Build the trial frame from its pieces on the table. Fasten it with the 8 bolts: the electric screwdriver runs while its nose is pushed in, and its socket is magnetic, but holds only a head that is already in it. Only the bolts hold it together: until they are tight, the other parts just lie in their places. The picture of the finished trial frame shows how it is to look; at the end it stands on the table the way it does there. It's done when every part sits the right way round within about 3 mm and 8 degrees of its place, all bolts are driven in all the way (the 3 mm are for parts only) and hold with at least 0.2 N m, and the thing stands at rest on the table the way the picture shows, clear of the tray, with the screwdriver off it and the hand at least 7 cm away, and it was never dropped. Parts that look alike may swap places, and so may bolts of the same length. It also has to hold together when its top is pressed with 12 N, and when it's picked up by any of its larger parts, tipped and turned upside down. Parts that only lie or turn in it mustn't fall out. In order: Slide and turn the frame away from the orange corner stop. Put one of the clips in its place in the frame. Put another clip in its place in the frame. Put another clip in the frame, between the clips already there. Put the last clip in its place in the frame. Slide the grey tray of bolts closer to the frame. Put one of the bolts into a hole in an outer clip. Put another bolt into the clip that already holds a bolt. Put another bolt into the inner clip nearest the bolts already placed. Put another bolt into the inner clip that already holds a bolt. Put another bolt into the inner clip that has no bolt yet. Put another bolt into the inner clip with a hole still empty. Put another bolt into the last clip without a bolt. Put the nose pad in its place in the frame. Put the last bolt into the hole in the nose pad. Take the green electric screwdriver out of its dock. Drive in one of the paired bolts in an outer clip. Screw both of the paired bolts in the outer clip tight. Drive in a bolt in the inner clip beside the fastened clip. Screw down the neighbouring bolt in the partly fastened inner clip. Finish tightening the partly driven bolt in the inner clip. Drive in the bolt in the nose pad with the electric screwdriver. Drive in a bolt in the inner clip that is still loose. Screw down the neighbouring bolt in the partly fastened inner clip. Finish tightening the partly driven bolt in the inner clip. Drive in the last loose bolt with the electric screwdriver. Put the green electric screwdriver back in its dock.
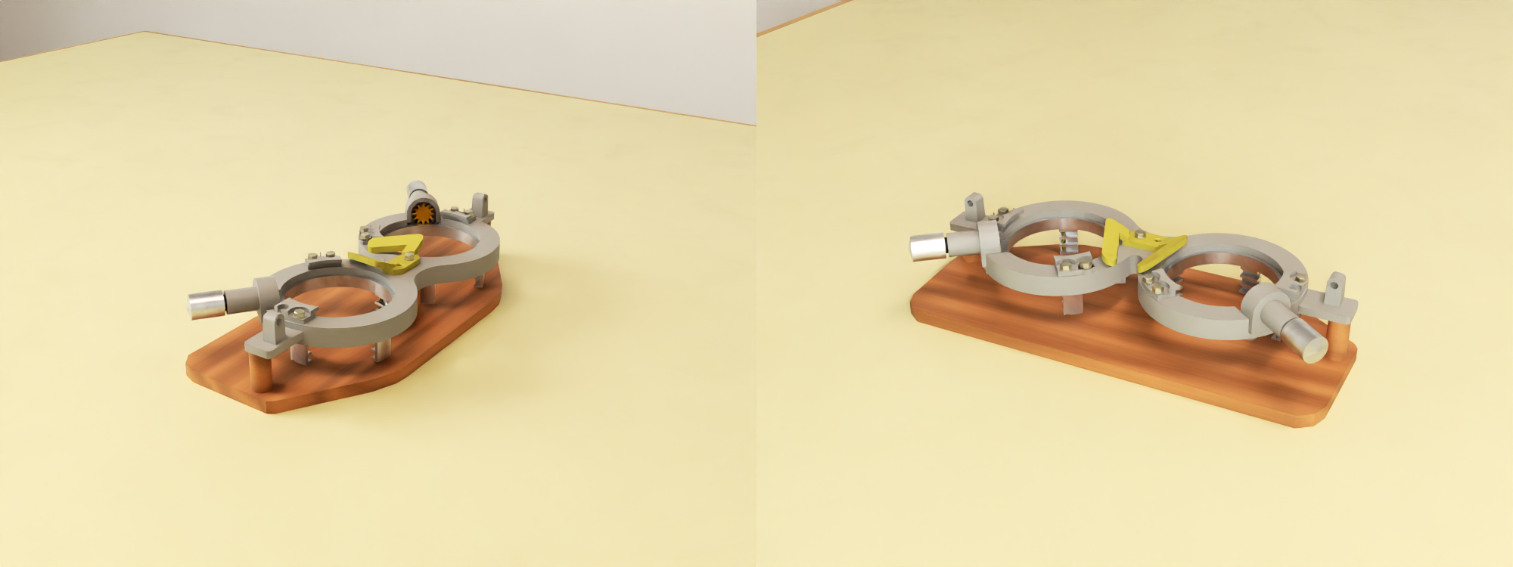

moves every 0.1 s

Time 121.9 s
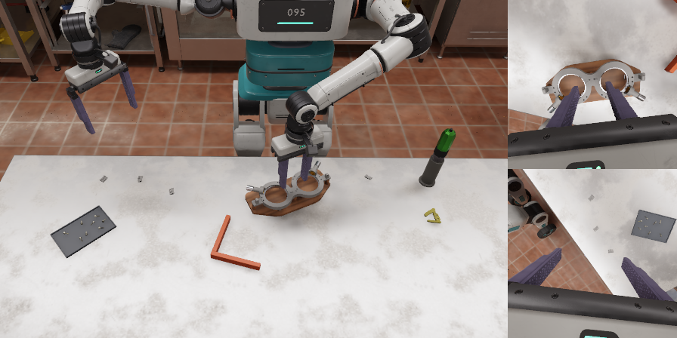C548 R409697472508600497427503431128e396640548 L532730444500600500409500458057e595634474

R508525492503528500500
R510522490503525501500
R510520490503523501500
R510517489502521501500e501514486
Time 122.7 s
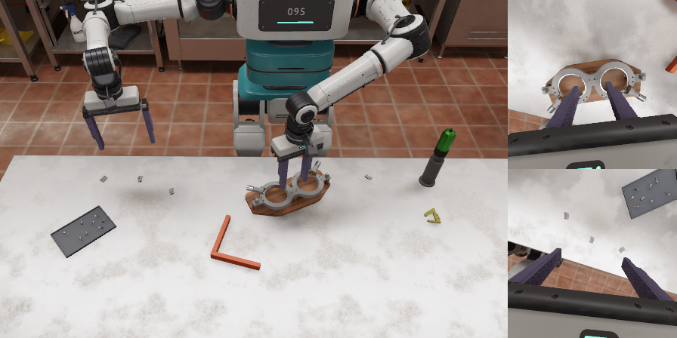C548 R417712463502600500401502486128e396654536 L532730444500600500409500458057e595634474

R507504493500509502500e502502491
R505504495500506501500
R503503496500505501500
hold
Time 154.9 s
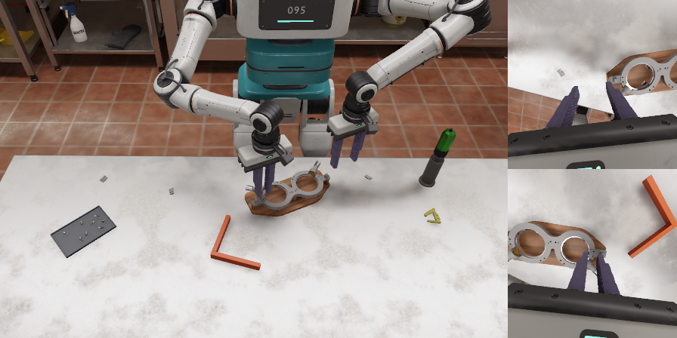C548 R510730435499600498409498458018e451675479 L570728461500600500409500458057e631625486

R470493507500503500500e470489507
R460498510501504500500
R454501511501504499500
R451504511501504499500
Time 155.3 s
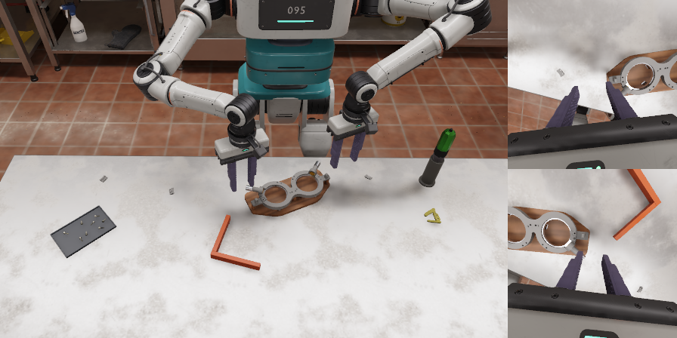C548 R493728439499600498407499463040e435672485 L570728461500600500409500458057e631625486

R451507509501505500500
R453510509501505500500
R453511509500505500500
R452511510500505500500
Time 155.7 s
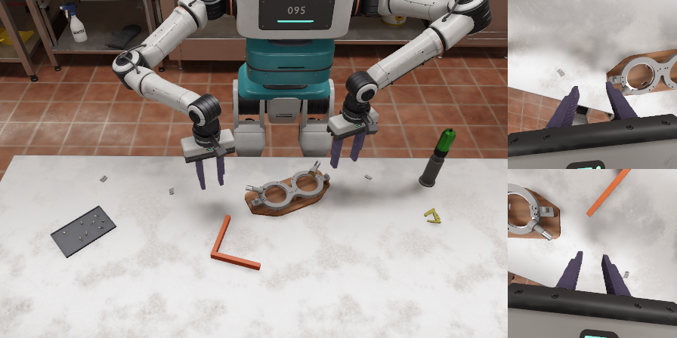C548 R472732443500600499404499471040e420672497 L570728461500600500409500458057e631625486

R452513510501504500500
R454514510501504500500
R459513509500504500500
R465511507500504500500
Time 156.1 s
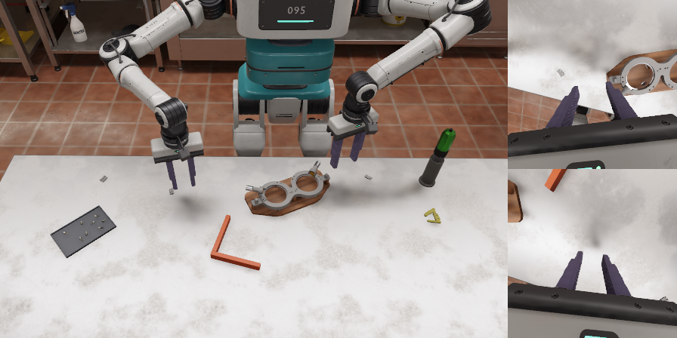C548 R452737448500600499403500477040e409670510 L570728461500600500409500458057e631625486

R474508505
R483505503500502500500
R492503502
hold
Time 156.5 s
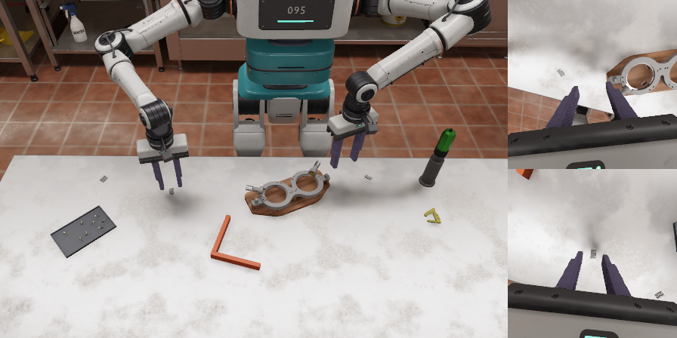C548 R444740449500600499402500480040e406668515 L570728461500600500409500458057e631625486

hold
hold
hold
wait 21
R499502500
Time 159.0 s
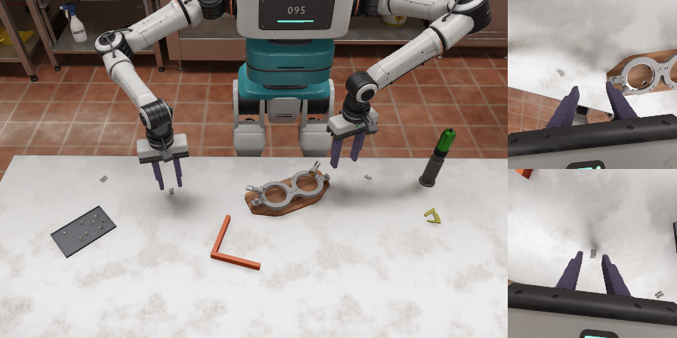C548 R444740449500600499402500480040e406668514 L570728461500600500409500458057e631625486

R499504499
R499507499
R500510500
R500511500
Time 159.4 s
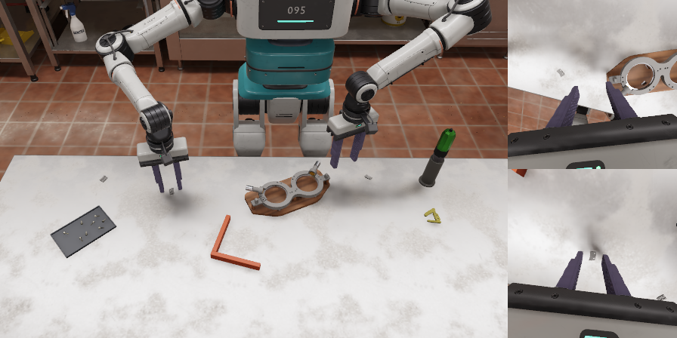C548 R444744449500600499402500480040e407669514 L570728461500600500409500458057e631625486

R500510500
R500508500
R499505500
R499503500
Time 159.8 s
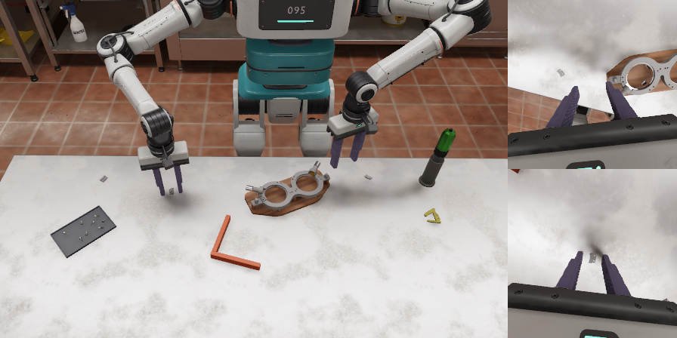C548 R444747449500600499402500480040e407670514 L570728461500600500409500458057e631625486

hold
hold
R500500500500500500497
hold
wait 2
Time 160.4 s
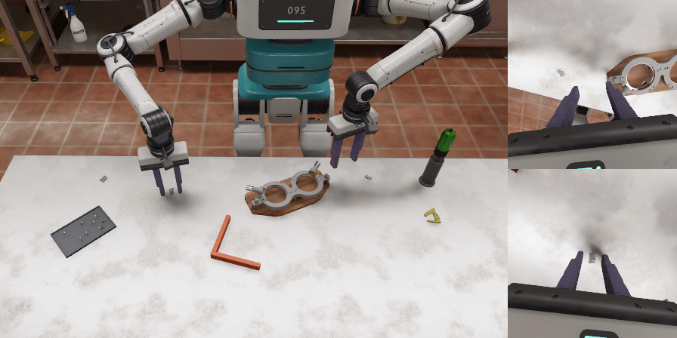C548 R443747449500600499402500480037e407671514 L570728461500600500409500458057e631625486

R500499500500500500497
hold
R500500500500500500497
hold
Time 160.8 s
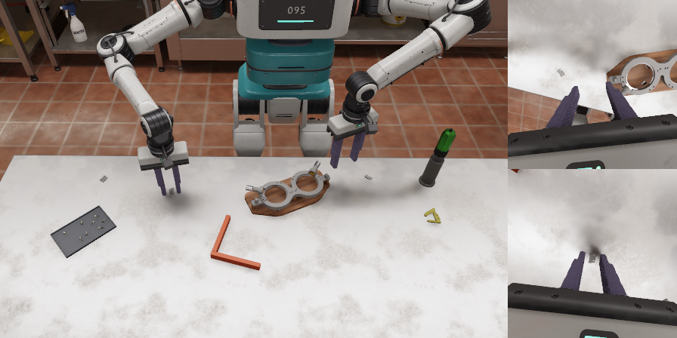C548 R444747449500600499402500480031e407670514 L570728461500600500409500458057e631625486

R500500500500500500497
hold
R500500500500500500497
hold
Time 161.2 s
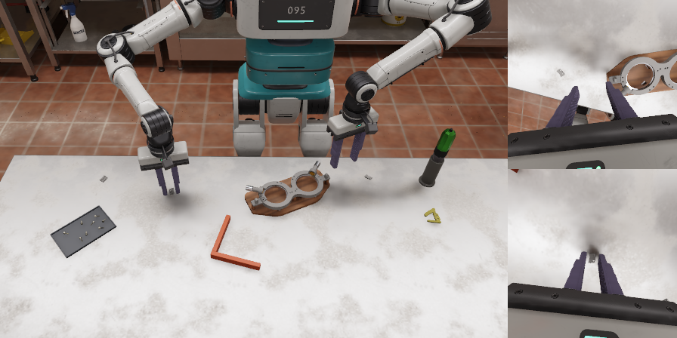C548 R444747449500600499402500480025e407671514 L570728461500600500409500458057e631625486

R500500500500500500497
hold
R500500500500500500497
hold
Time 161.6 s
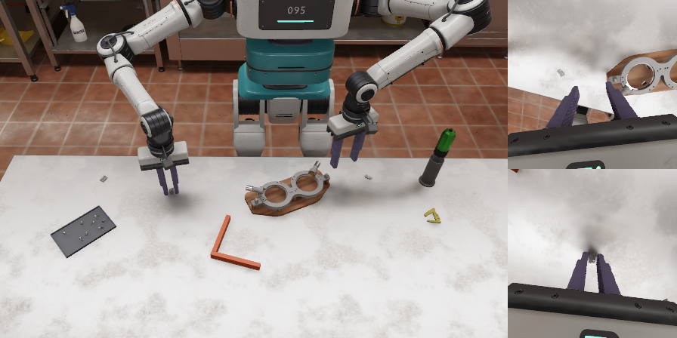C548 R444747449500600499402500480019e407671514 L570728461500600500409500458057e631625486

R500500500500500500497
hold
R500500500500500500497
hold
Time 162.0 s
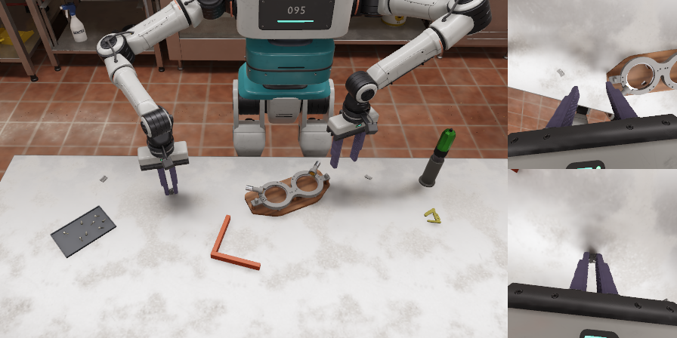C548 R444747449500600499402500480014e407671514 L570728461500600500409500458057e631625486

R500500500500500500497
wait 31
R500499500 L502499501
R500497500 L507497503
R502493500500498500500 L515495506
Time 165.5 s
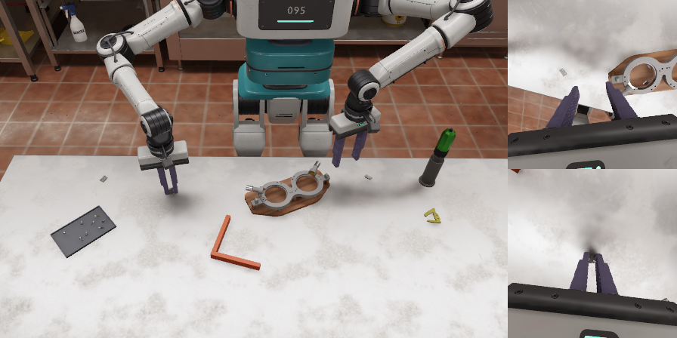C548 R444746449500600499402500479014e407670514 L572727462500600500409500458057e633625487

R507488500500494500500 L525491510e529506519
R513485501500489500500 L535488513
R521484502500482500500 L544486516e544509537
R528485501501475500500 L549483518e546513546
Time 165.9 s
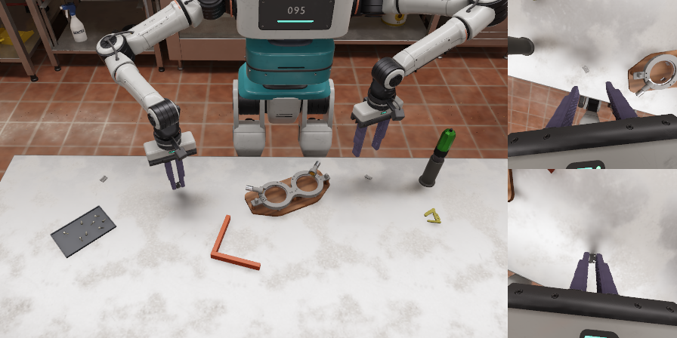C548 R451739449500600499409500459014e408669513 L588721468500600500409500458057e649627499

R535487501501470500500 L552483519
R538489502500467500500 L550484520e536519554
R539489502500465500500 L544486518
R538490502501465500500 L537489514
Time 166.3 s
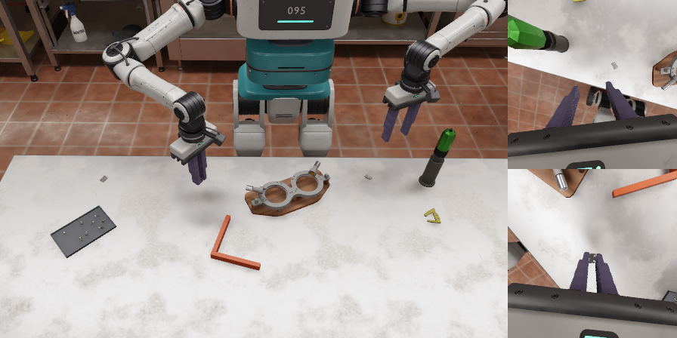C548 R468734450500600500441500419014e413671504 L609715476499600500409499458057e665635523

R538491502501466499500 L526492509
R539492502500466499500 L516495505
R539492502500465500500 L508498503
R539493502500465500500
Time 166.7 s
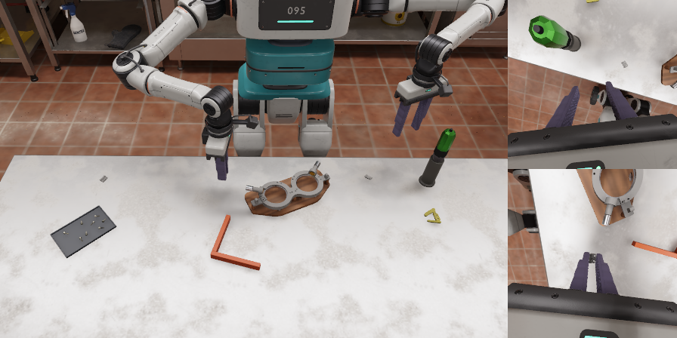C548 R485731451500600500491500400014e422671495 L615713478500600500409500458057e668639531

R539493501500466499500 L500500500
R539494501500466499500
R539496502500465499500
R540497502500465500500
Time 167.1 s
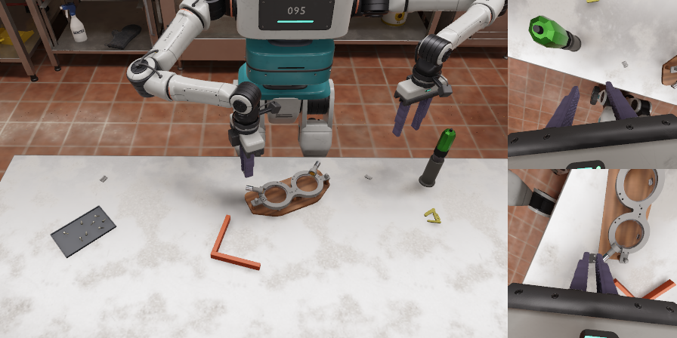C548 R502728452501600501543500410014e433671486 L615713478500600500409500458057e668639531

R540496503500466500500
R539496503500466499500
R538498502500465499500
R539499501500465499500
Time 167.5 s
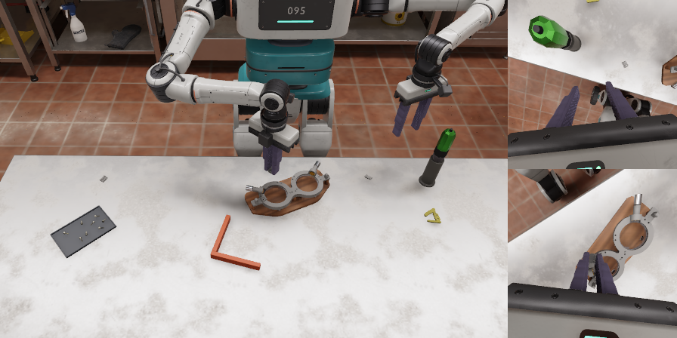C548 R519727453501600501583500444014e447669478 L615713478500600500409500458057e668639531

R540500501500466499500
R540500501500466499500
R539500501499465499500
R539500501499465499500
